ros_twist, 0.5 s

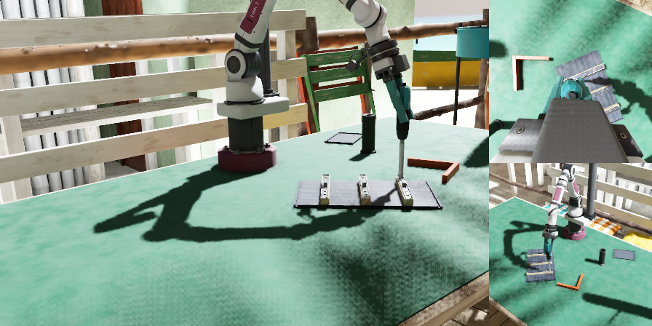R 449 126 174, 35 10 -93, 27 -96 0, 27. Camera 1165 -850 396, -78 56 -26, 60 80 -5

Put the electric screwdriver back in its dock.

twist: {linear: {x: 0.048, y: -0.043, z: 0.002}, angular: {x: 0.27, y: 0.25, z: 0.00}}
gripper: {position: 0.000}
